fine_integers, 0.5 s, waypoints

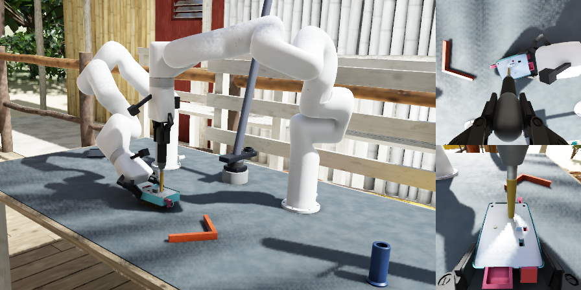R 393 -45 42, -3 87 -50, 100 3 0, 85. L 395 16 237, 0 1 -100, -26 -97 -1, 35. Camera 1287 1016 518, -74 -64 -22, -66 75 4
39286,-4548,4171,-15567,-15990,-8977,8522,39539,1600,23721,-31005,4086,-6,3526

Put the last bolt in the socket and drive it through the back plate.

39265,-4530,4168,-15570,-15987,-8972,7398,39538,1593,23820,-31006,4086,-8,34
